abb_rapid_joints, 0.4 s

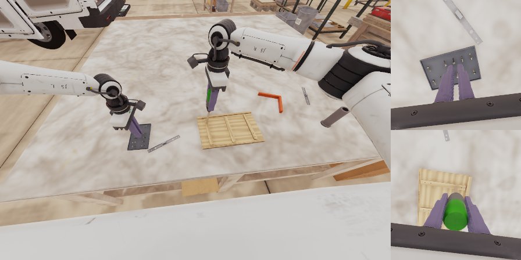R joints 86 23 -86 75 -93 89 -41, 546 -115 155, 0 4 -100, 100 3 0, 38. L joints 104 32 -134 89 -75 55 130, 498 221 51, 0 0 -100, -99 13 0, 10. Torso joints 361. Base. Camera 141 -8 559, 56 -6 -82, -11 -99 0
T_ROB_R: MoveAbsJ [86.4,23.3,-86.5,74.6,-92.6,89.4,-40.6], vmax, fine, tool0;
T_ROB_R: g_MoveTo 37.9;
T_ROB_L: MoveAbsJ [103.9,32.0,-133.5,89.0,-74.7,55.0,130.4], vmax, fine, tool0;
T_ROB_L: g_MoveTo 9.5;
Set_torso [361.3];
Set_base [0.0,0.0,0.0];

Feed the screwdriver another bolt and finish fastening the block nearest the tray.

T_ROB_R: MoveAbsJ [86.1,23.3,-86.6,74.3,-92.5,89.2,-40.8], vmax, fine, tool0;
T_ROB_R: g_MoveTo 27.9;
T_ROB_L: MoveAbsJ [103.8,31.9,-133.5,88.9,-74.6,55.0,130.3], vmax, fine, tool0;
T_ROB_L: g_MoveTo 9.8;
